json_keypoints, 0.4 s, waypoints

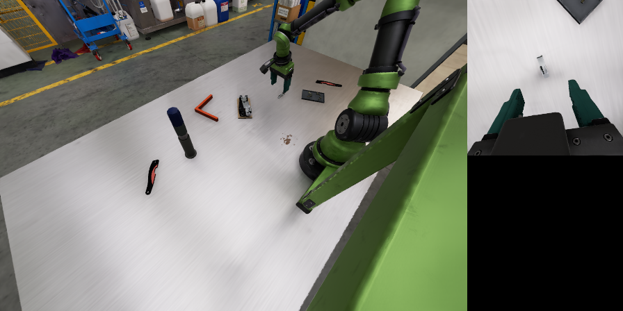R 365 -195 78, -4 -24 -97, -99 12 1, 70. Camera 29 451 532, 38 -38 -84, -70 -71 0
{"arm": {"points": [369.9, -166.3, 194.9, 409.4, -200.1, 77.8, 320.4, -189.0, 78.9]}}

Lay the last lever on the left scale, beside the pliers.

{"arm": {"points": [366.6, -168.5, 189.3, 404.9, -206.5, 73.2, 316.6, -190.8, 73.5]}}
